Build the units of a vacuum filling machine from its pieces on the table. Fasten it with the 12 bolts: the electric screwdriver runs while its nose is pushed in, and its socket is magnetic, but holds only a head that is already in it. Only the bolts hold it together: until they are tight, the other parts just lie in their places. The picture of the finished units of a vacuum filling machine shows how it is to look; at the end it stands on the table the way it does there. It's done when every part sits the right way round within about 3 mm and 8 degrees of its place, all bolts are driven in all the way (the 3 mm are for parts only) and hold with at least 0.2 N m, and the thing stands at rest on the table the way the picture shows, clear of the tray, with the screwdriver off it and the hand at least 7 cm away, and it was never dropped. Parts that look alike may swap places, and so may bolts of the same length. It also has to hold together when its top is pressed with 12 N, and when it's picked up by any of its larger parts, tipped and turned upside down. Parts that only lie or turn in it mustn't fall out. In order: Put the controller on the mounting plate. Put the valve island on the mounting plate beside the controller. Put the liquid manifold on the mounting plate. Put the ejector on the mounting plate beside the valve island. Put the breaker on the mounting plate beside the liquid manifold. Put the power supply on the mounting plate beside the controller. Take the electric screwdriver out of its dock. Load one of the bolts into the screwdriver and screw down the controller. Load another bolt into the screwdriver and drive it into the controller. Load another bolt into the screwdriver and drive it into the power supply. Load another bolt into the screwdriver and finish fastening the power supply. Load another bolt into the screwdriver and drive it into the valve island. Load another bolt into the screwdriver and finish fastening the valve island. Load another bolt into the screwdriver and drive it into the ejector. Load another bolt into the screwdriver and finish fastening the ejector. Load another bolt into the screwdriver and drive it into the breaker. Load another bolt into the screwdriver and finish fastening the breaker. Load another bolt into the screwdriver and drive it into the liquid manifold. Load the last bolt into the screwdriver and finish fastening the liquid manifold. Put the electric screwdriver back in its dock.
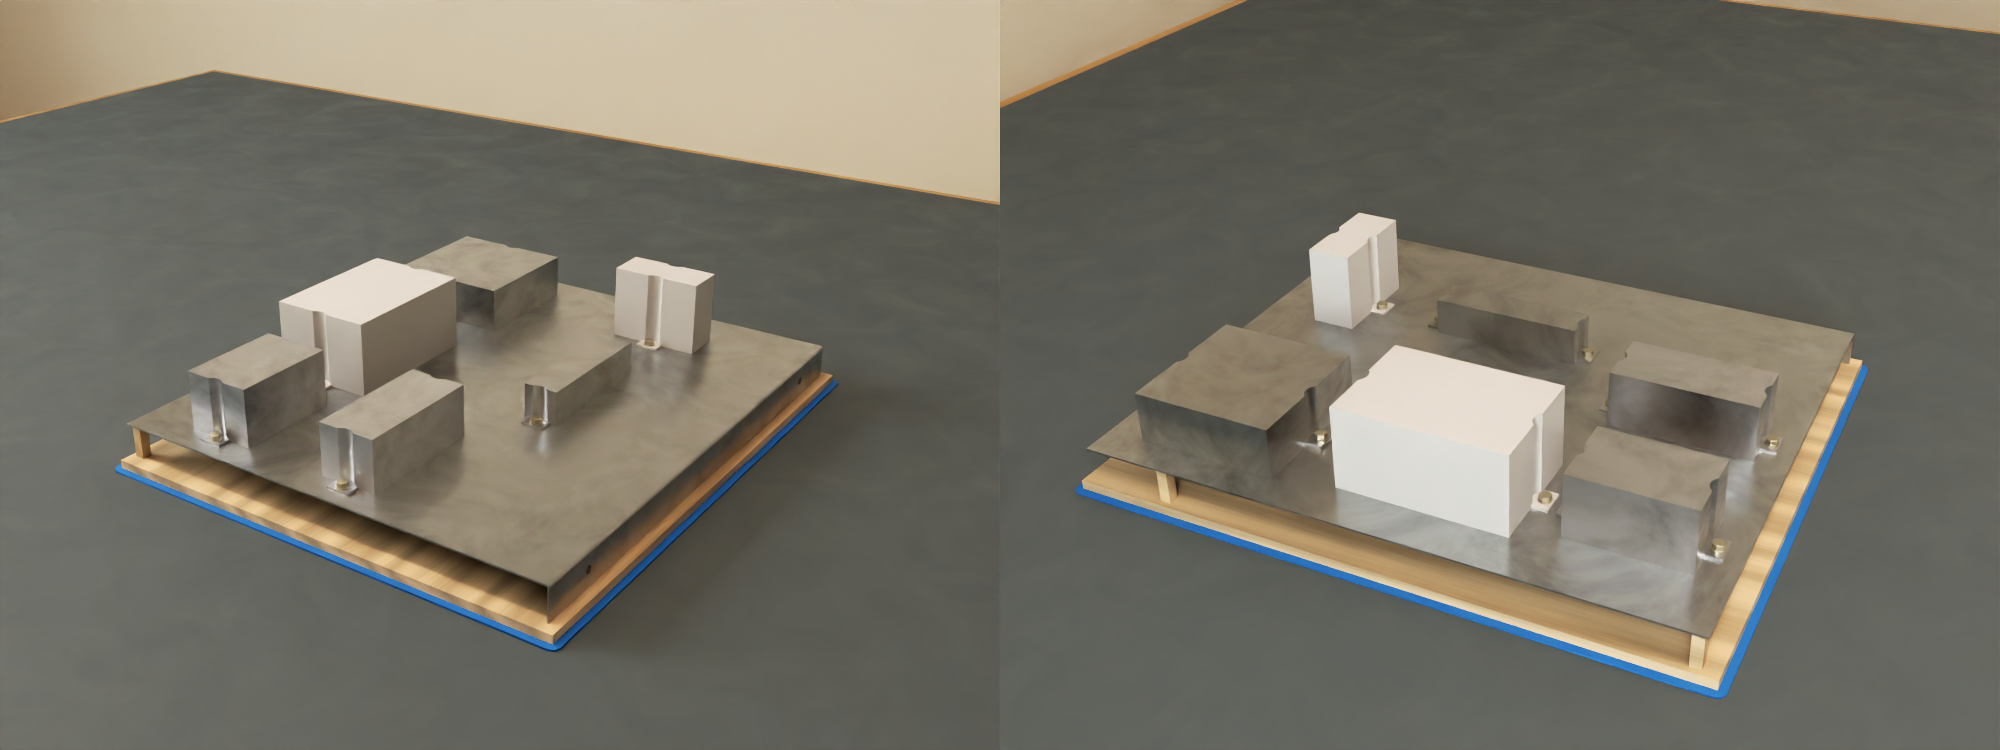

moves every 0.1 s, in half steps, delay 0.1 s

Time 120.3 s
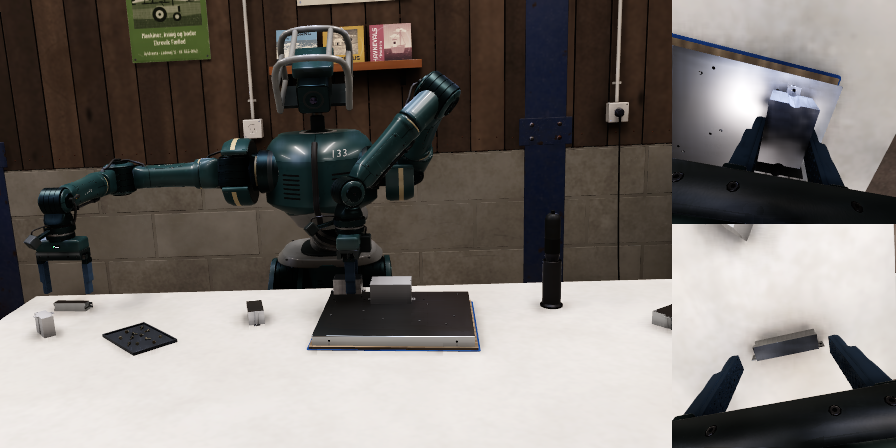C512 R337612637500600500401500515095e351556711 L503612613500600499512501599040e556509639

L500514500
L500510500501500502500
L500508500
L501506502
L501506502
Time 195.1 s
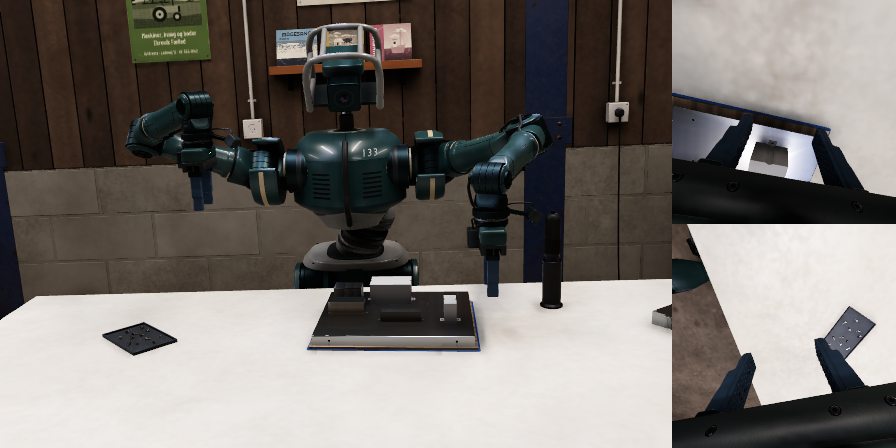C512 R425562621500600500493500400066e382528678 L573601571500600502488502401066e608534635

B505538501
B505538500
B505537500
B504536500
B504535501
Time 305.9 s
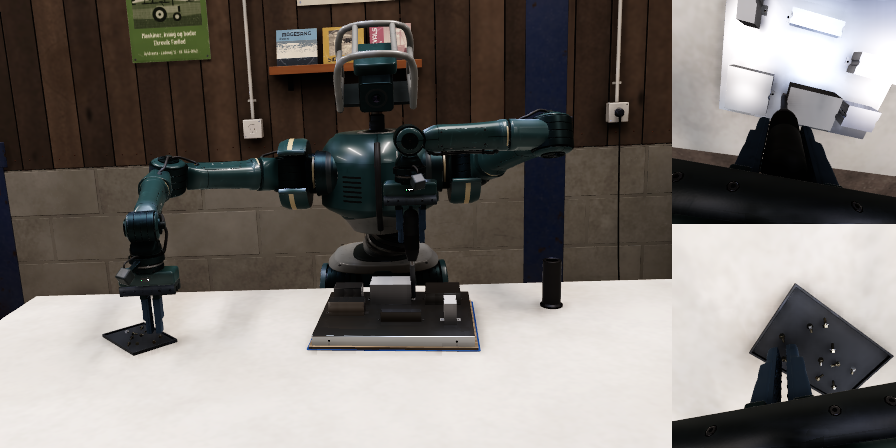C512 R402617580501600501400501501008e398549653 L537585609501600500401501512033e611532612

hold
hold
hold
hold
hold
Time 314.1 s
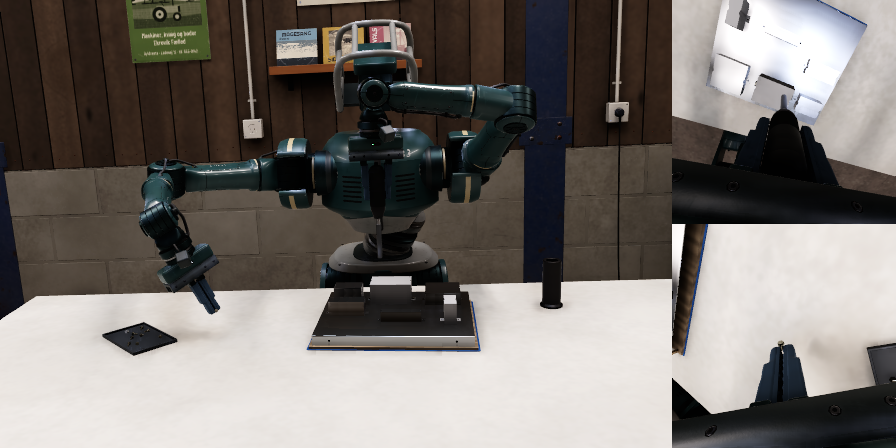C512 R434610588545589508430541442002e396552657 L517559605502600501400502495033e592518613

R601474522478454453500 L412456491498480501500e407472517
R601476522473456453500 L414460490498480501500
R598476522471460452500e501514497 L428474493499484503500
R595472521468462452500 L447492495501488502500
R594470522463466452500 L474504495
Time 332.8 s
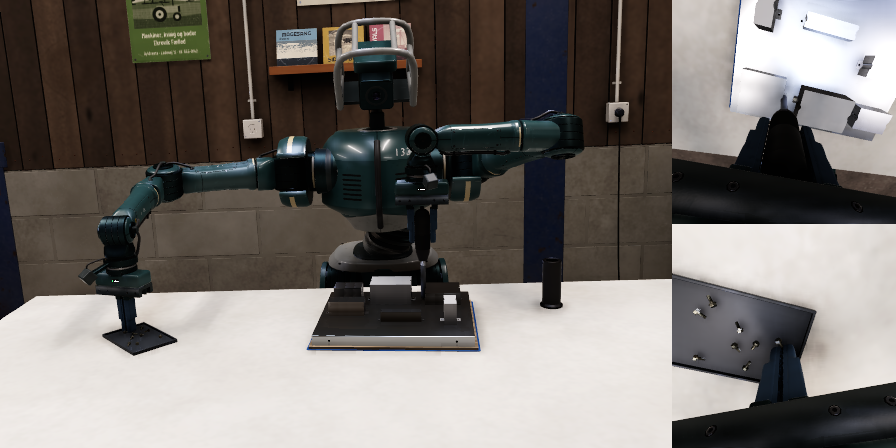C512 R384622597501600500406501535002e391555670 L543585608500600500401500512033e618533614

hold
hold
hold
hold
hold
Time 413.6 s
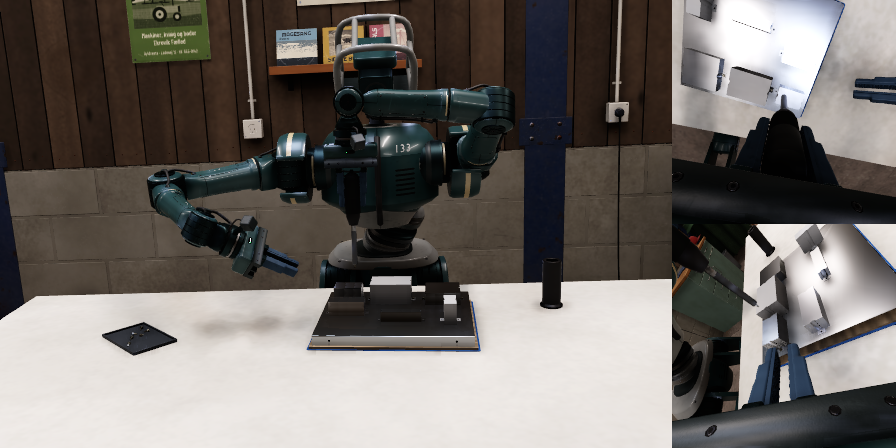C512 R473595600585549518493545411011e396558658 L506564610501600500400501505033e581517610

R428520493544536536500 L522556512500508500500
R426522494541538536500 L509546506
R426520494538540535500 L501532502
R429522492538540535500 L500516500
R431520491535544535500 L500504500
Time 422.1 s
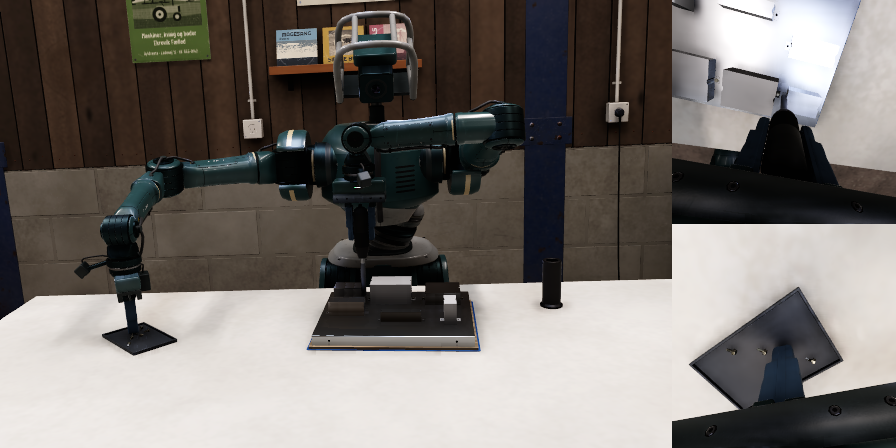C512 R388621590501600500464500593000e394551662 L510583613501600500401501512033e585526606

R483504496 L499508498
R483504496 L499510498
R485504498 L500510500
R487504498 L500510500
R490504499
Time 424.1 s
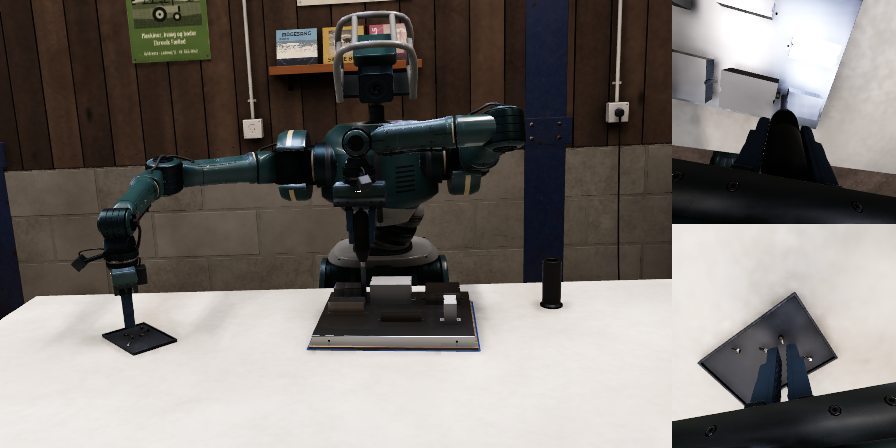C512 R387617590501600500466500594008e393550663 L510585613501600500401501512033e585527606

hold
hold
hold
hold
hold
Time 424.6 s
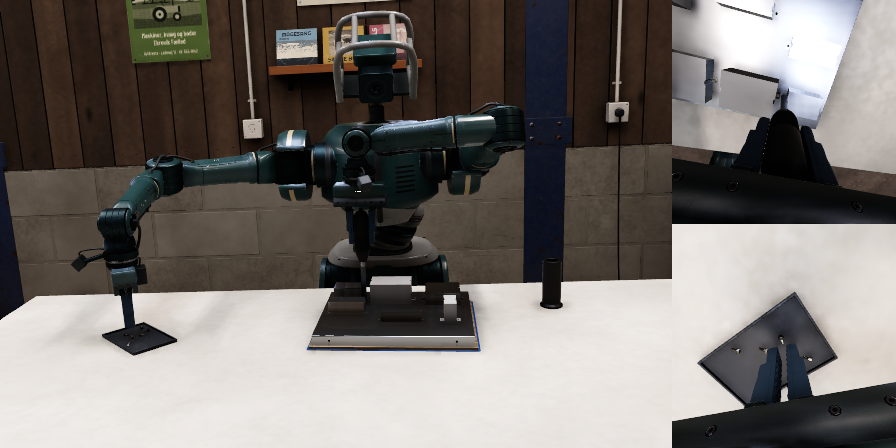C512 R387617590501600500466500594008e393550663 L510585613501600500401501512033e585527606

hold
hold
hold
hold
hold
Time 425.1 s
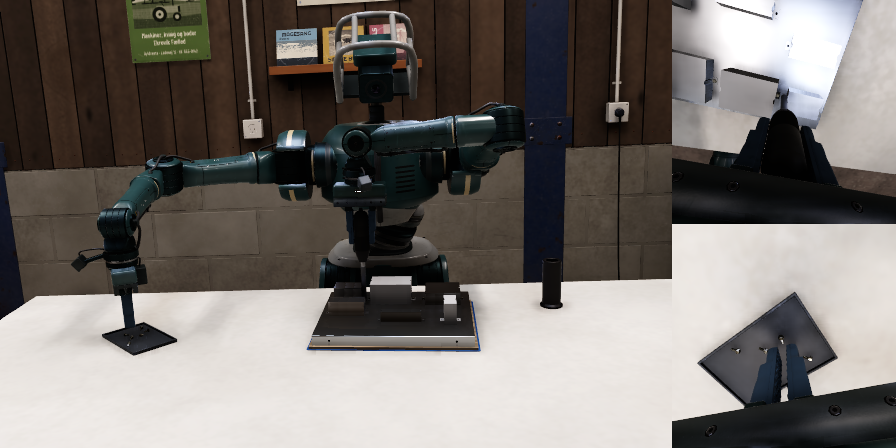C512 R387617590501600500466500594008e393550663 L510585613501600500401501512033e585527606

hold
R500502500
R500508500
R500512500500498500500 L500506500
R501516502 L499508498
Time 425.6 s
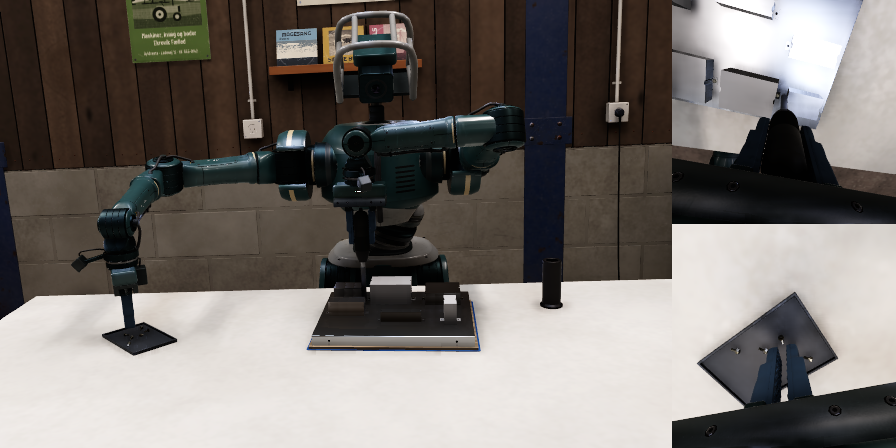C512 R387618590501600500466500594008e393550663 L510585613501600500401501512033e585527606

R499518503500496500500
R498516501
R500512500 L500508500
R502508499
R502506499
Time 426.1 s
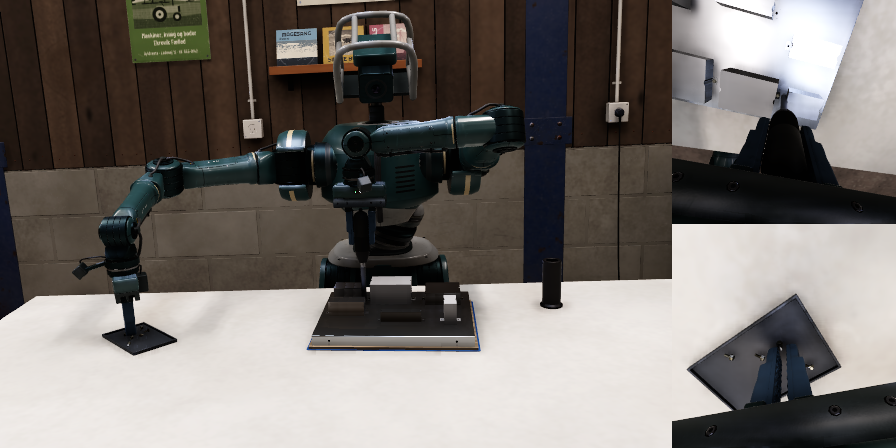C512 R387621590501600500464501593008e393551663 L510586613501600500401501512033e585527606

hold
R500502500
R500502500500500500492
hold
hold
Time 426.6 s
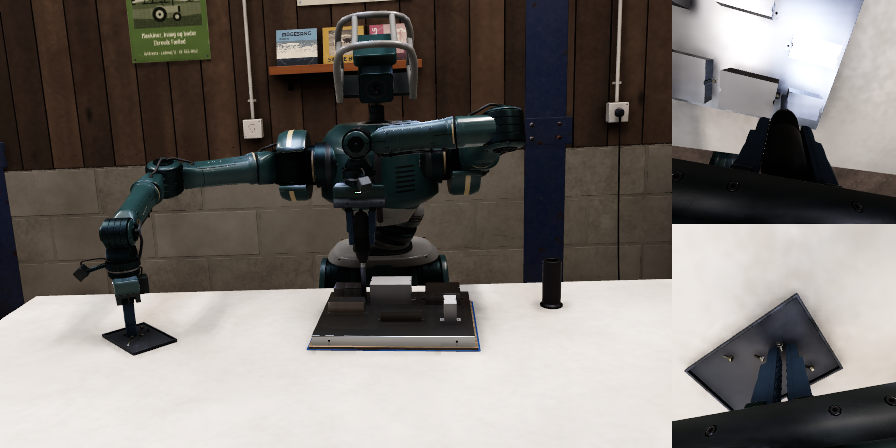C512 R387622590501600500464500593003e393551663 L510586613501600500401501512033e585527606

hold
hold
hold
hold
hold
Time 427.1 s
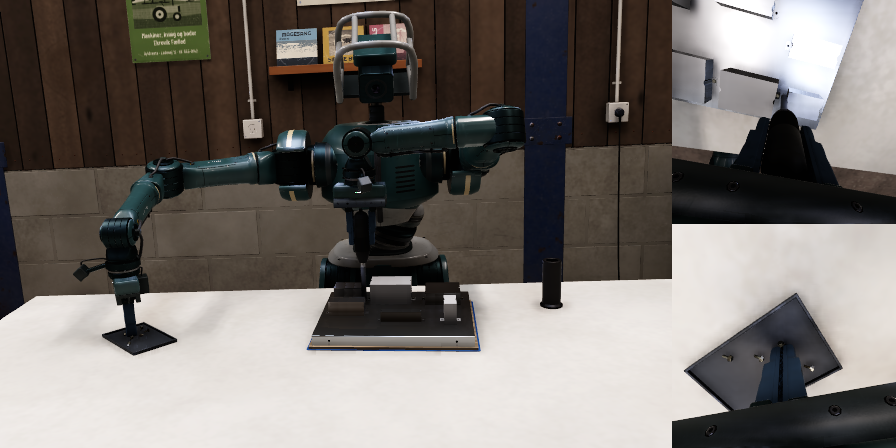C512 R387622590500600500464500593002e393551663 L510586613501600500401501512033e585527606

hold
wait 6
R499500498
R499494498 L499504498
R501486497 L497498499
R502478499 L498488501
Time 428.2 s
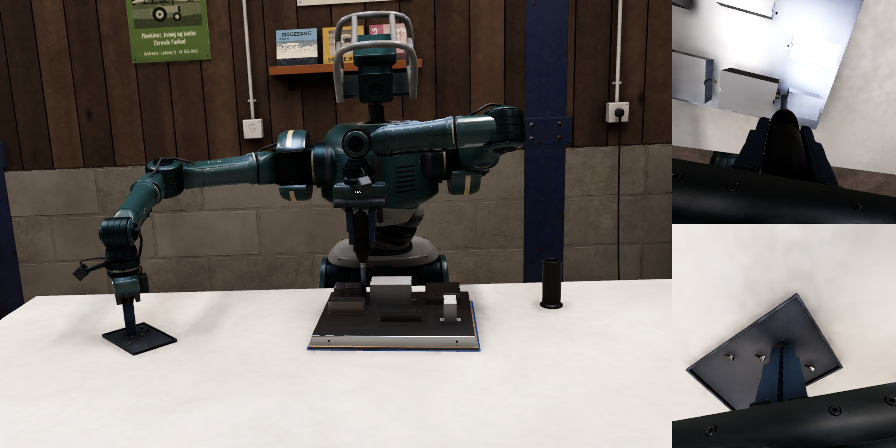C512 R387621590501600500463500593002e393551663 L510585613501600500401501512033e585527606

R502476499 L499480503
R500478500 L501468502
R498484501 L503462501
L503464498
L503470498
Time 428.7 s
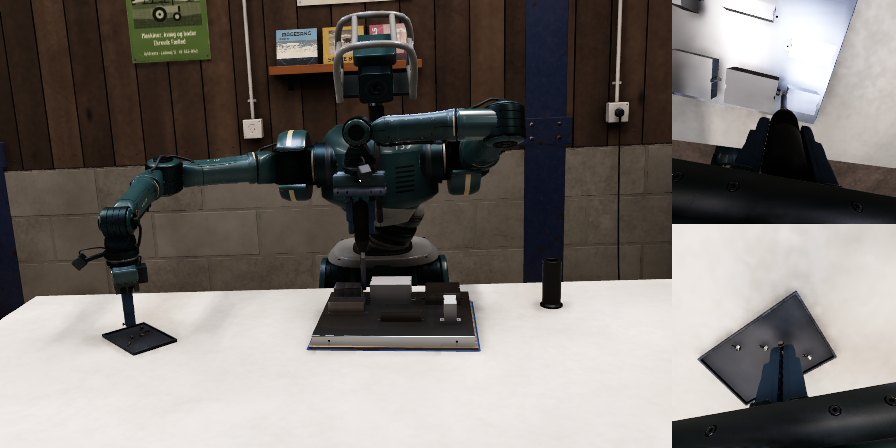C512 R387616590501600500464501593002e393550663 L510580613501600500401501512033e585524606

L503480498
L502488499
hold
hold
hold
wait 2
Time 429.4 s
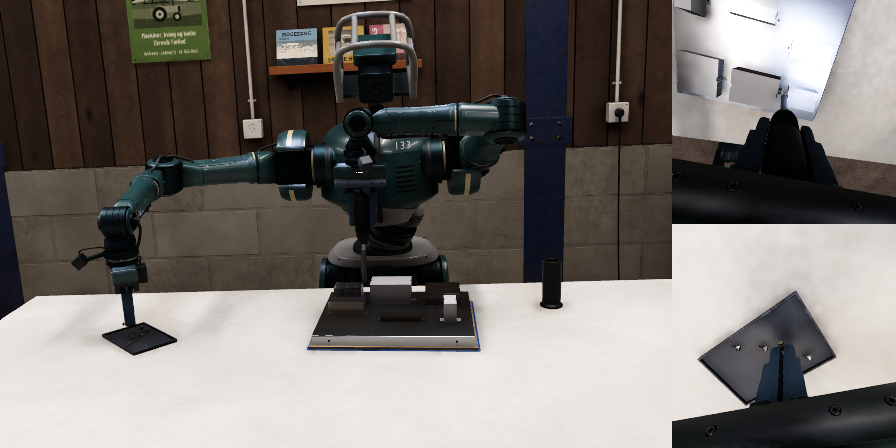C512 R387616590501600500464500593002e393550664 L511575613501600500401501512033e586523607

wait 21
R508498502501494497500 L499490498
R520496502500484493500 L496478498
R538492505500470486500 L486462492500492500500
R556490508501454478500 L473446484500482500500
R569486509499442475500 L462434476499472498500e459462518
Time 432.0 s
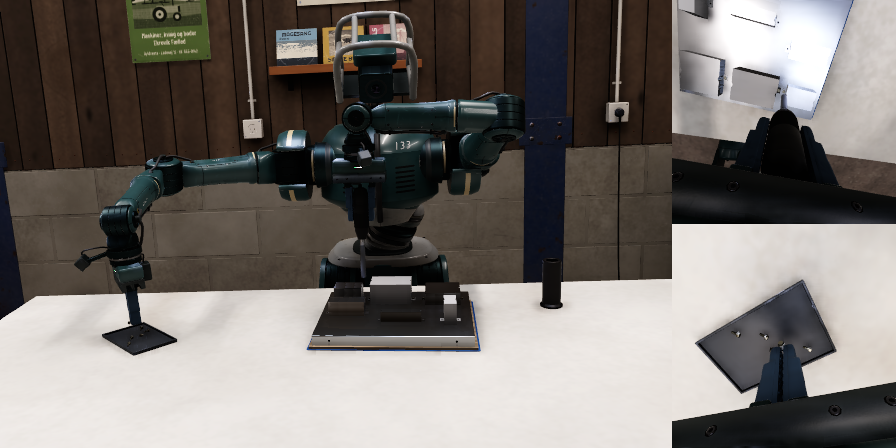C512 R390616590504600500456502590002e393550664 L510572612501600500401501512033e585521608

R575484508495438473500 L455428476500466500500
R578482508493438469500e500496500 L449430475500464500500
R581484509490440469500 L447434472498466501500
R582486511486440469500 L455452476498472501500
R581488509483440468500 L469478484500480500500
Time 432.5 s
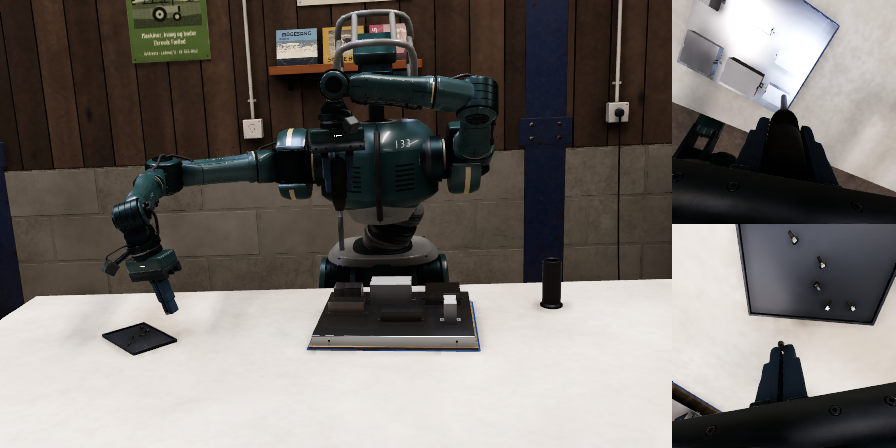C512 R411611593529595505417523550002e393550664 L498553605501600500402501481033e571511613

R579484510480442468500 L485496491500488500500
R580482512477444467500 L492504495
R578484513475444466500 L497504499
R574486509472446466500
R574486506469448465500
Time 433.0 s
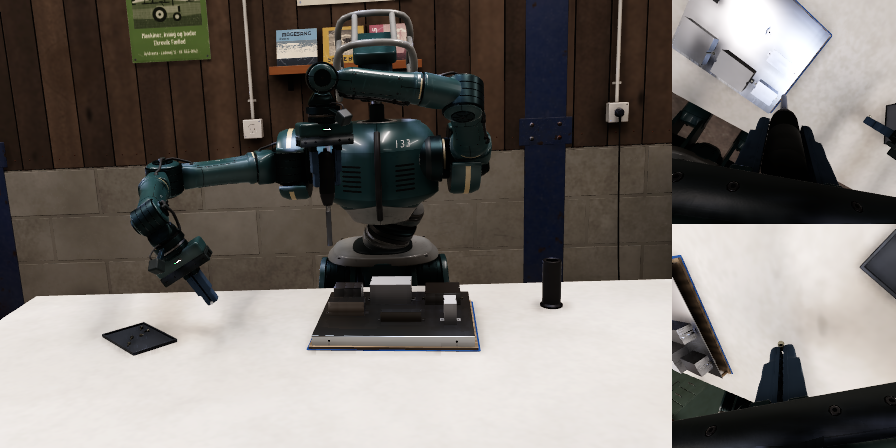C512 R431608596552585510415553495002e393552664 L493551603501600501404501471033e566511614

R576486509466450464500
R576484512464454464500e501506494
R573482511462456465500
R574482509459458464500
R576484509456458464500
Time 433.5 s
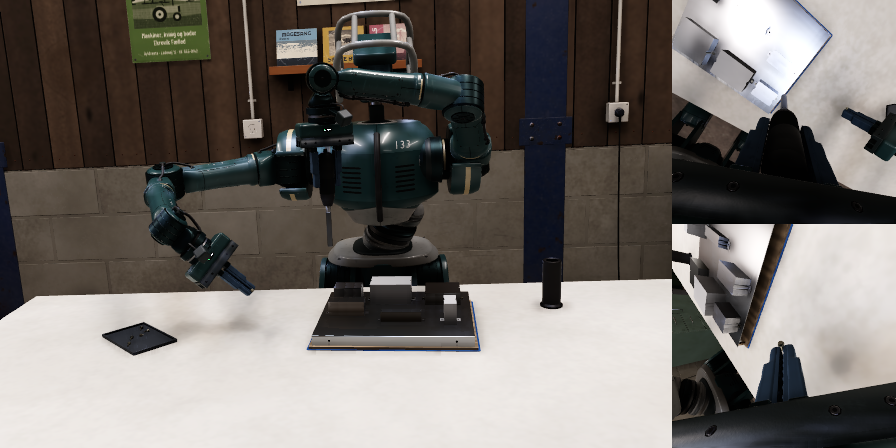C512 R451604598572568513449565444002e394555662 L493551603501600501404501471033e566511614

R576486509454462463500
R577484511454466463500
R577484511451468462500
R576482509451470462500
R575482508449474463500
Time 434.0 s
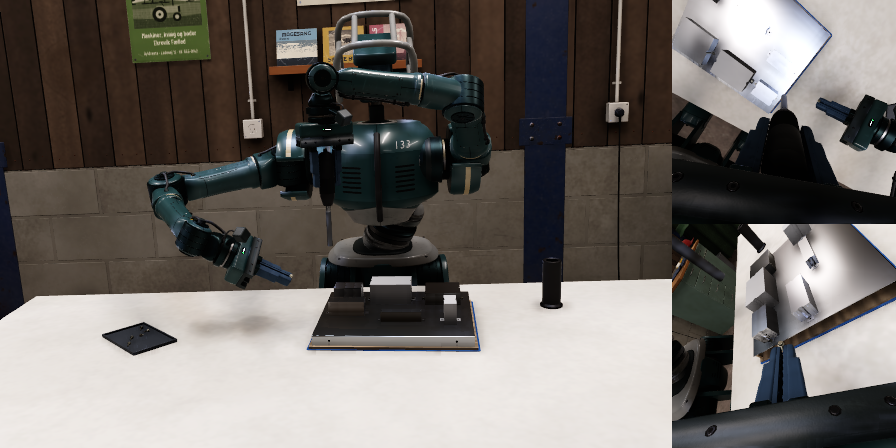C512 R472600600586548516494542410002e395560659 L493551603501600501404501471033e566511614

R574482506449478463500e513526480
R565486507458482470500
R554490507471488480500
R537494507484494489500
R518498503494498494500
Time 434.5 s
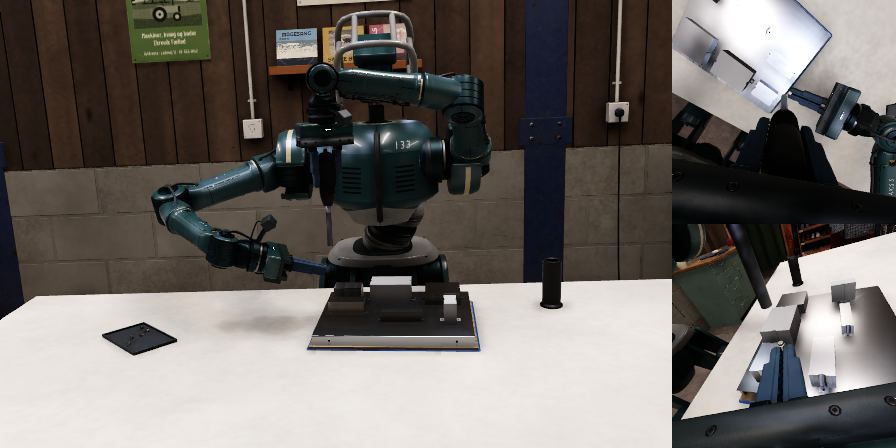C512 R490596602594529518518502402002e399567655 L493551603501600501404501471033e566511614

R506500501
R500500500500500500500
hold
R500500500
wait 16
R500498500500498500500
R498492501500496500500
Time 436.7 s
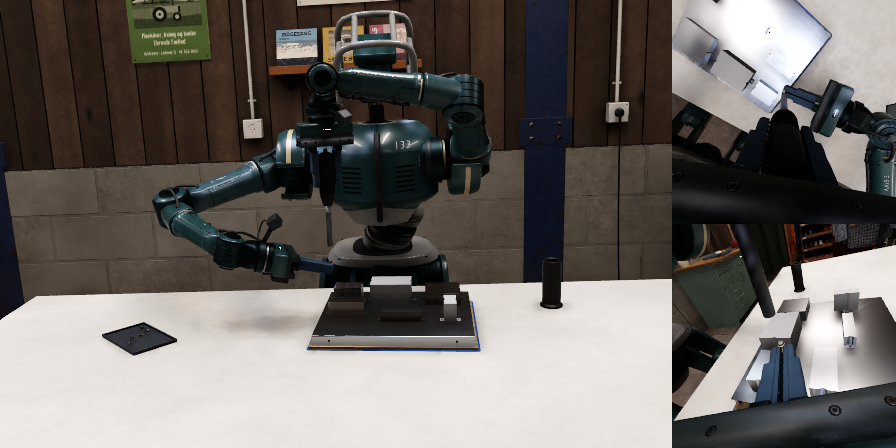C512 R492596602595527518519499402002e399568654 L493551603501600501404501471033e566511614

R498482501500492500500
R498474501500486500500
R500470500500484500500
R500472500500486500500
R500478500500492500500
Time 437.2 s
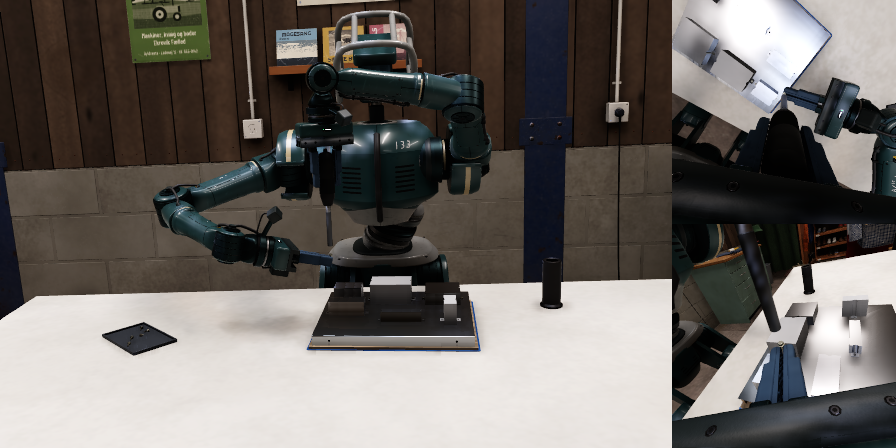C512 R492591602592527527528499404002e401567651 L493551603501600501404501471033e566511614

R500484500
R500490500500502500500
R501494502500506500500
R501496502500510500500
R500500500500514500500
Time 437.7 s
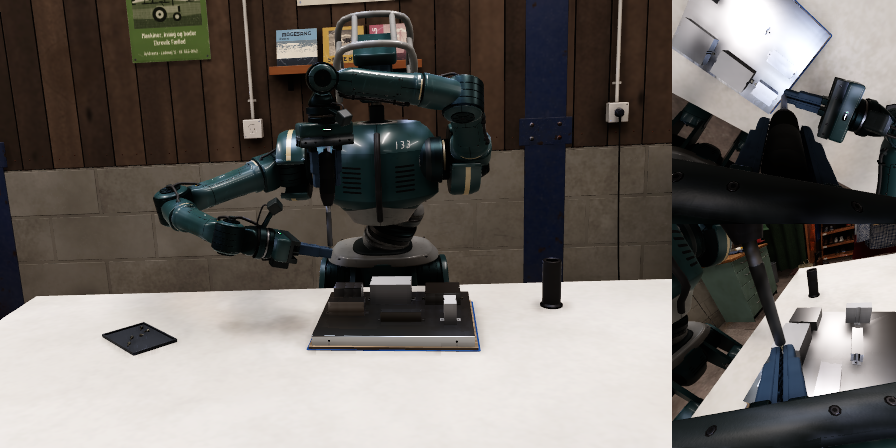C512 R492587602592527529530499405002e401566650 L493551603501600500404501471033e566511614

R498500501500514500500
hold
R500500500500500500500
R500500500500492500500
R500500500500488500500
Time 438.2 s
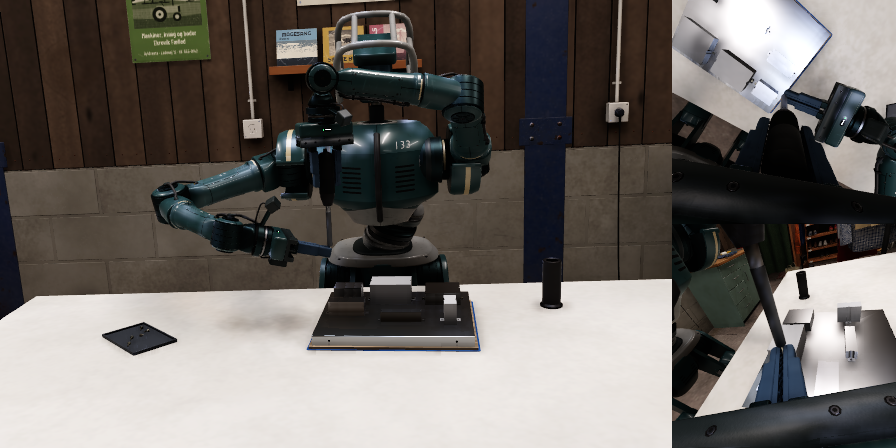C512 R492587603594527521522499403002e399566653 L493551603501600501404501471033e566511614

R500498500500486500500
R500498500500488500500
hold
hold
hold
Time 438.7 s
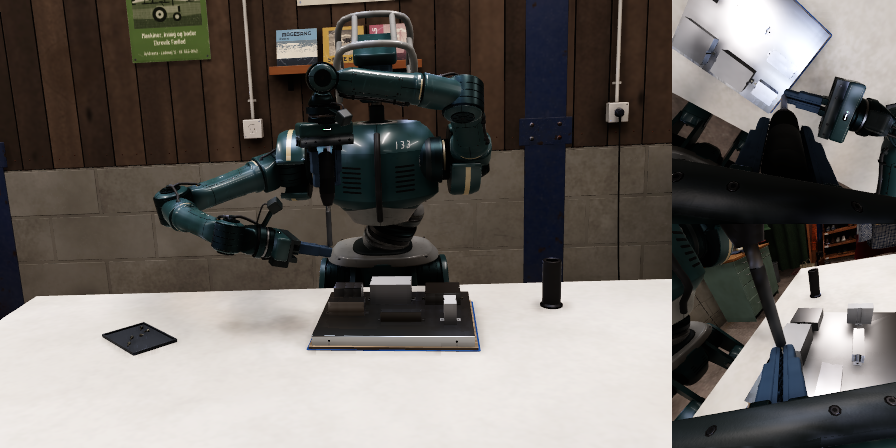C512 R492587603591527530532499405002e401566649 L493551603501600501404501471033e566511614

R500500500500498500500
hold
hold
hold
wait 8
R500500500500500500514
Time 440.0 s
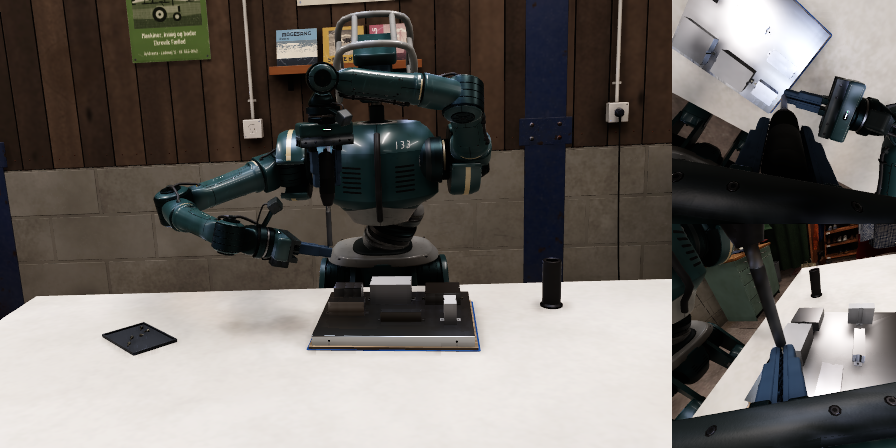C512 R492587603591527531532499405002e402566649 L493551603501600501404501471033e566511614

R500500500500500500507
hold
hold
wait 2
R498502501 L500496500
R493510500499500503500 L499492498500502500500
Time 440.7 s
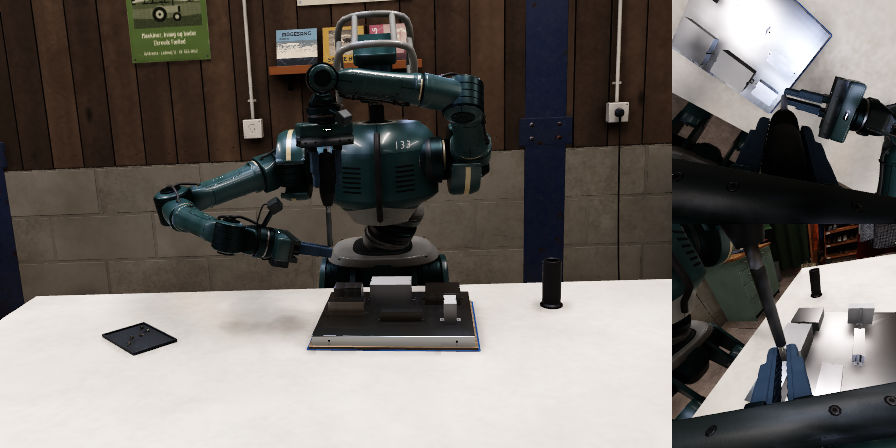C512 R492587602591527531532499405008e402566649 L493551603501600501404501471033e566511614

R477518498496500509500 L497496495500508500500
R452526494494500518500e487480513 L494518487500520500500
R429530492492502526500 L491544477500532500500
R410530492489502532500 L487568468500540500500
R403526494489500535500 L486580466500542500500e491542477
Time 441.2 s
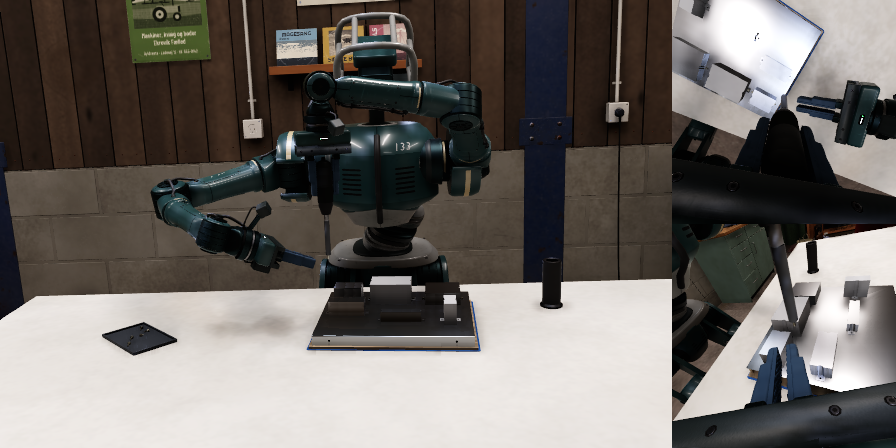C512 R480593601586542529532500405008e399563652 L492557599501600501401501488033e564515613

R399526492490500537500 L488582470500536500500
R398528490490500537500 L491572477500526500500
R399528489490500537500 L495558489500514500500
R401526488490500537500 L498540497
R400526487488500538500 L498522501
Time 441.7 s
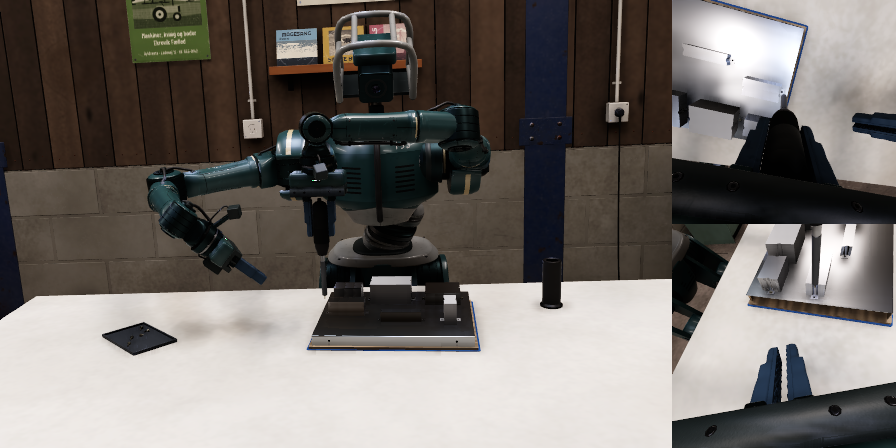C512 R455599599570568524531501405008e395557659 L489575593501600500401501512033e562525608

R398526488487500536500 L500508500
R397526489489500535500 L501502502
R396526491490500537500
R397526489488502538500 L500498500
R397526489487502536500
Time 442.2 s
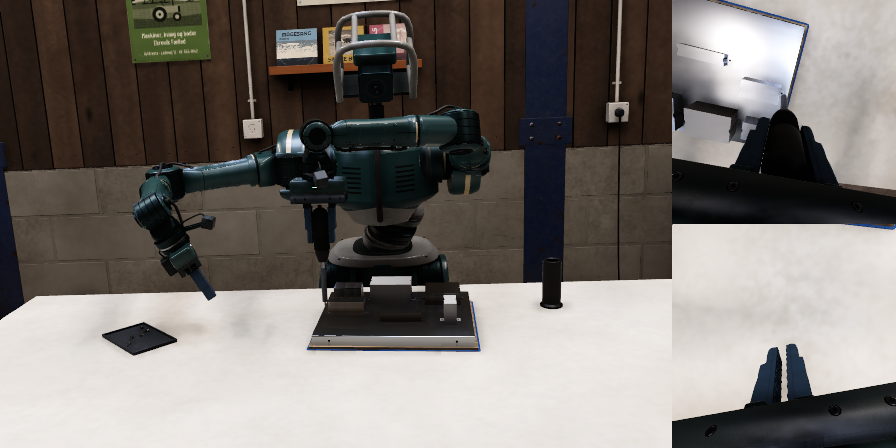C512 R425606596541590514530501405008e394555663 L489579593501600500401501513033e562527608

R398524488489500535500
R398524488490500537500
R402522485489502535500e498492508
R410522487489502532500
R434526492491500524500
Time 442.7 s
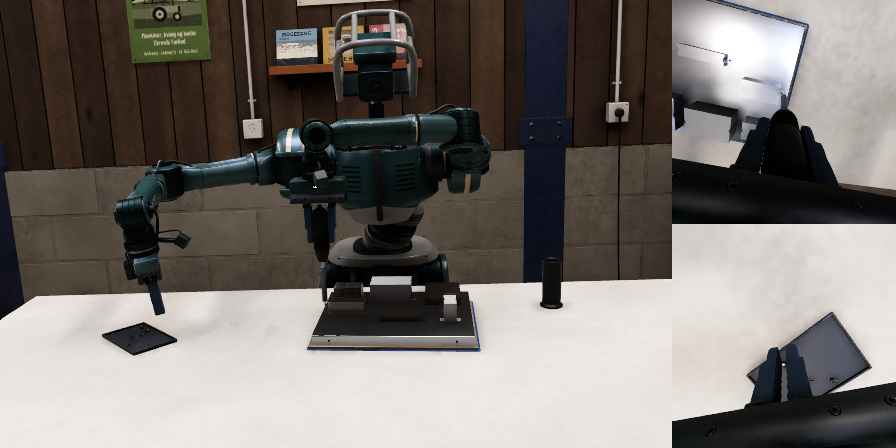C512 R399612593510599504529501404008e393554666 L489578593501600500401501513033e562527608

R457528496495500515500
R478518499498500508500
R493508500
hold
hold
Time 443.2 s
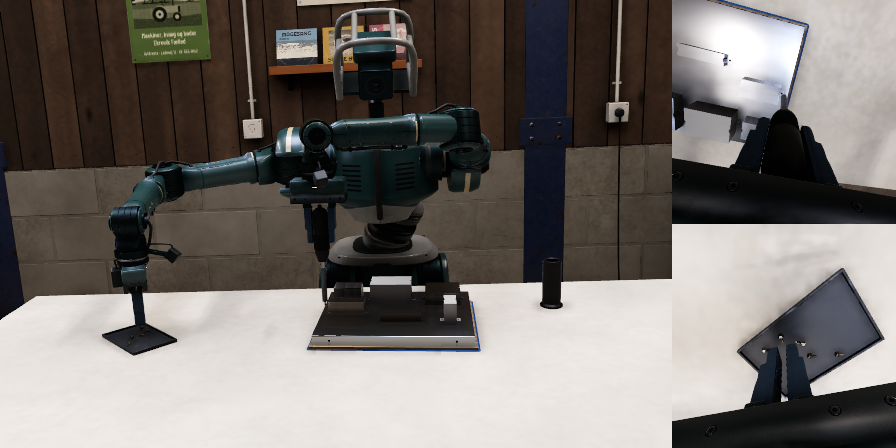C512 R391617592500600501529501404008e392554666 L489579593501600500401501512033e562526607

hold
hold
hold
hold
hold
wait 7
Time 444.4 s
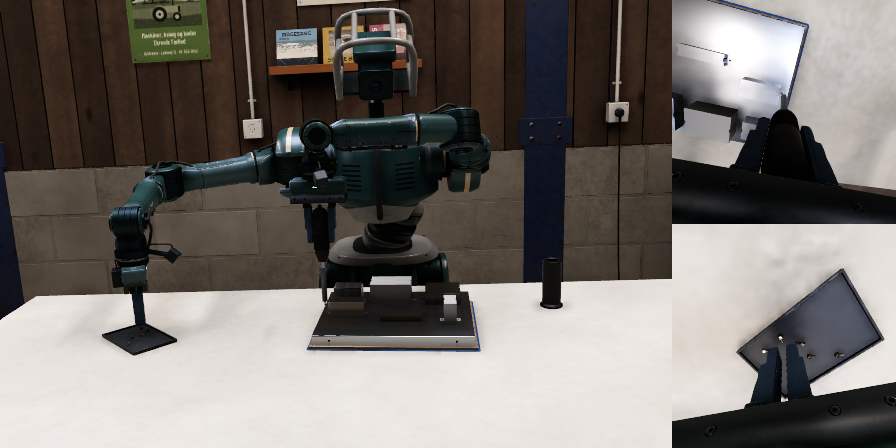C512 R391617592500600501529501404008e392554666 L489579593501600500401501512033e562526607

hold
hold
hold
hold
hold
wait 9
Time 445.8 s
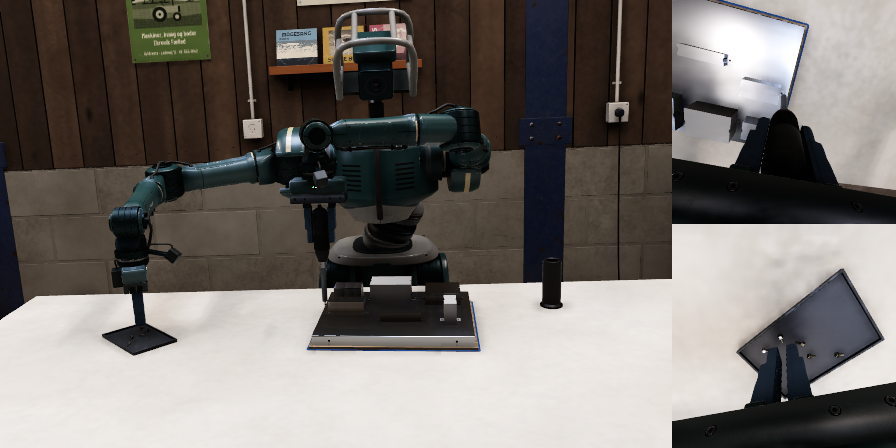C512 R391617592500600501529501404008e392554666 L489579593501600500401501512033e562526607

hold
L503500501
L504506500
L504510500
L504510500
L506510501
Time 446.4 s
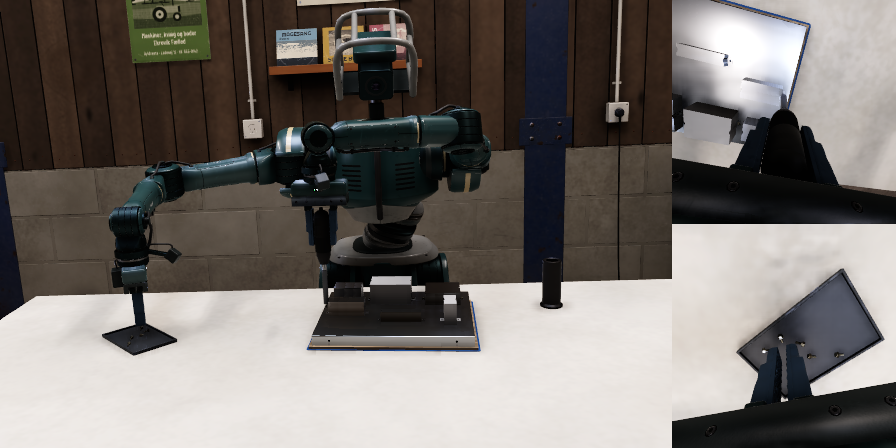C512 R391617592500600501529501404008e392554666 L490580593501600500401501513033e563527607

L504510502
L501508502
L500506500
L500506500
L500508500
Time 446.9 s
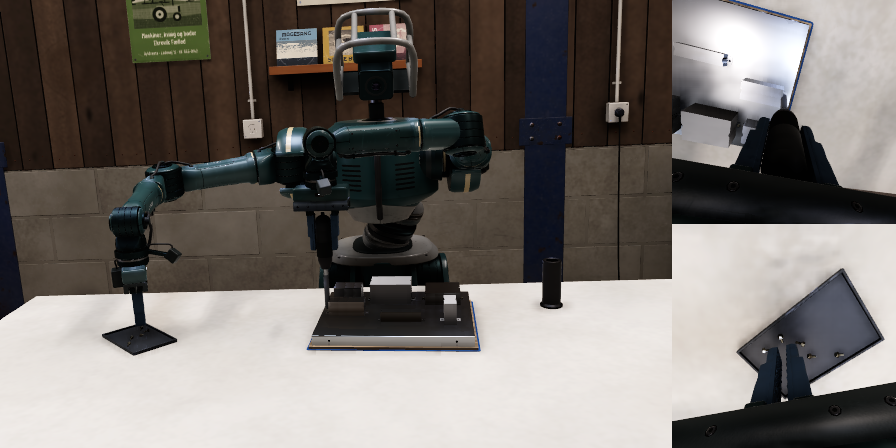C512 R391617592500600501529501404008e392554666 L490583593501600500401501512033e564528607

L498508501
L498508501
L498506501
L500510500
L500510500
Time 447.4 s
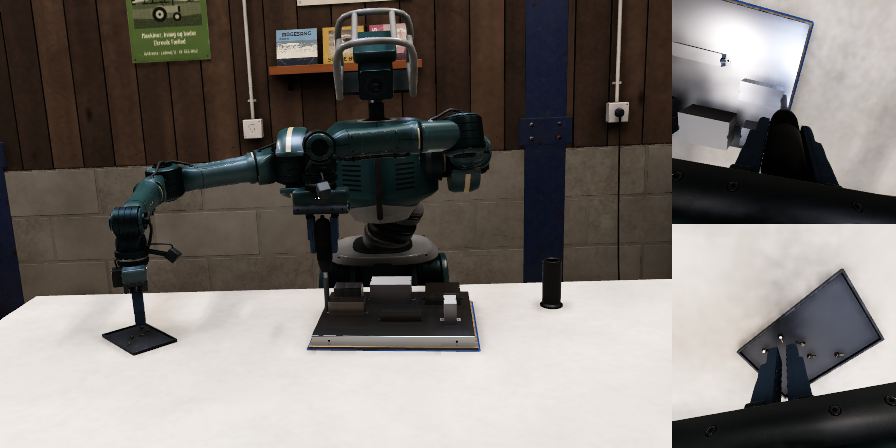C512 R391617592500600501529501404008e393554666 L490584593501600500401501512033e564529606

L499510498
hold
R500500500
L502508499
hold
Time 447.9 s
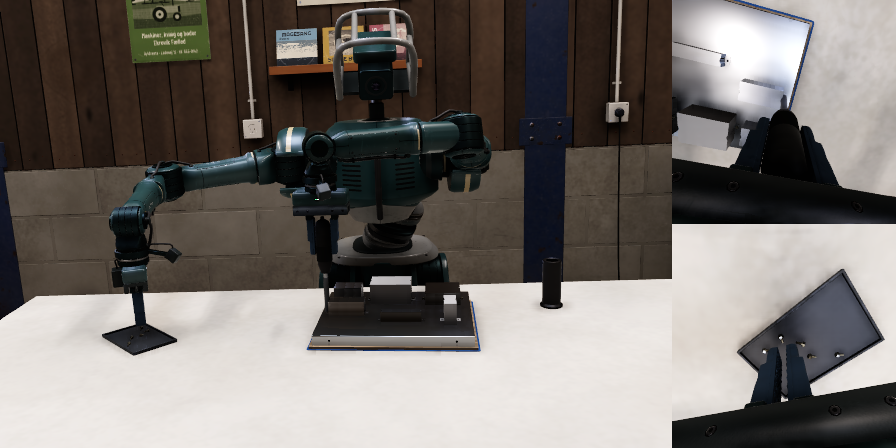C512 R391617592500600501529501404008e392554666 L490585593501600501401501512033e564529606

hold
hold
hold
hold
hold
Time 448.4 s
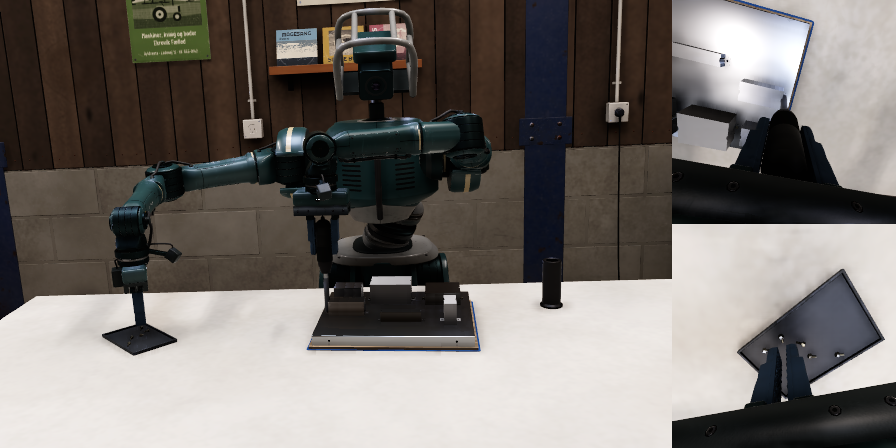C512 R391617592500600501529501404008e392554666 L490585593501600501401501512033e564529606

hold
hold
hold
hold
hold
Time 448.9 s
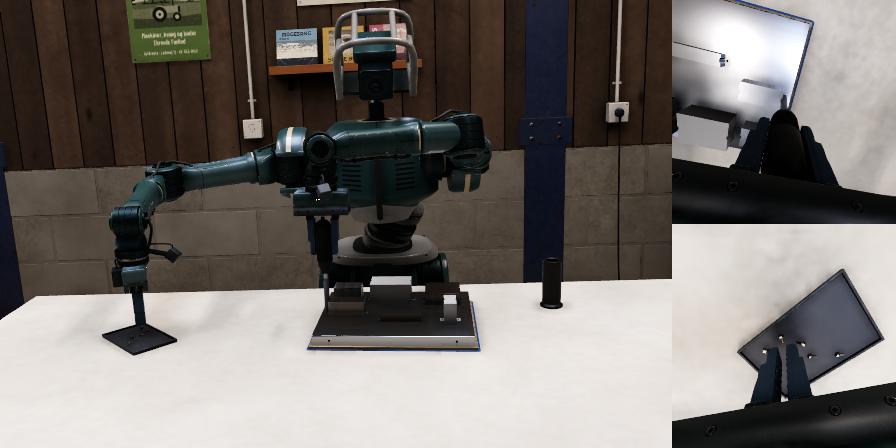C512 R391617592500600501529501404008e392554666 L490585593501600501401501512033e564529606

hold
hold
hold
hold
hold
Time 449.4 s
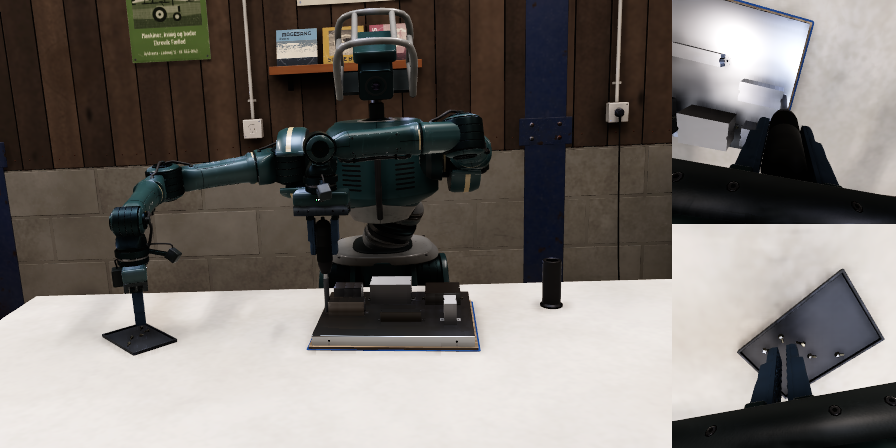C512 R391617592500600501529501404008e392554666 L490585593501600501401501512033e564529606

hold
hold
R500504500 L500506500
R500508500500502500500
R500514500500504500500 L498508501
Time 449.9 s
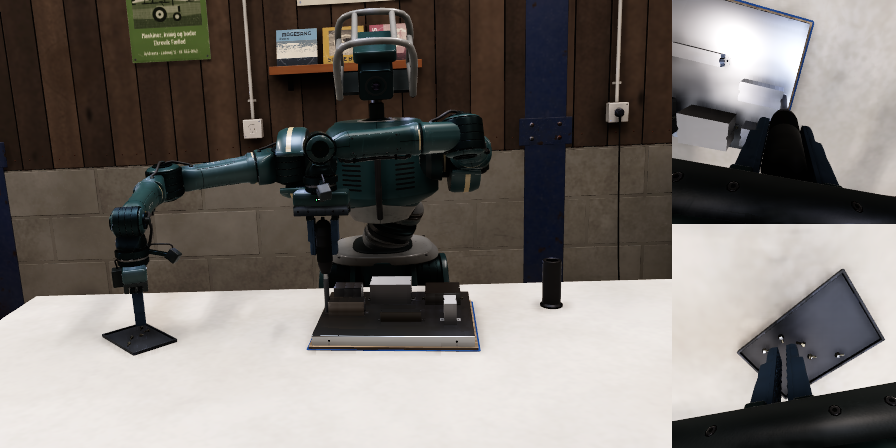C512 R391617592500600501529501404008e392554666 L490585593501600500401501512033e564530606

R500520500499506498500
R500518500 L500508500
R500512500500504500500 L502508499
R500508500
R500508500 L502510499
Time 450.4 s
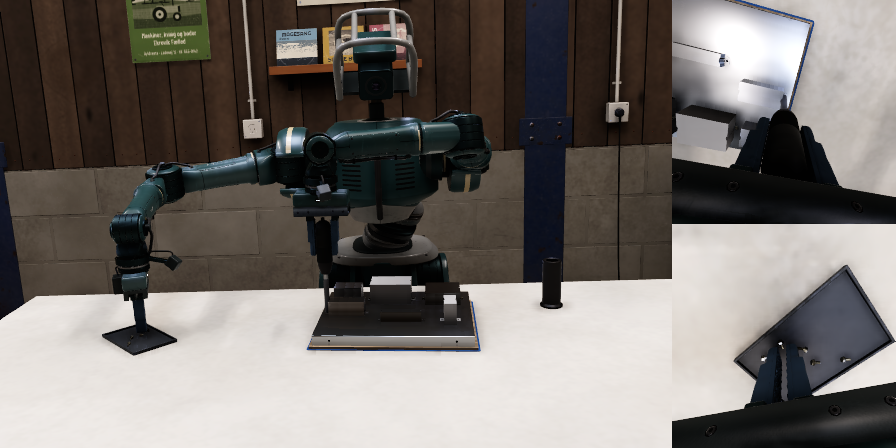C512 R391621592500600501525501403008e393555666 L490585593501600500401501512033e564530606

R500506500
R500504500
hold
R500502500
hold
